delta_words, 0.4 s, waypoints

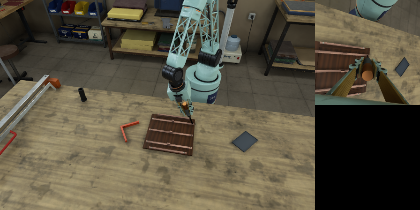R 188 966 922, 33 94 9, 93 -31 -21, 30. Base. Camera 1120, 0 70 71, 100 0 0

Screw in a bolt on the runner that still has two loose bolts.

R left 1 up 2 away 1 tipaway 0 close 29
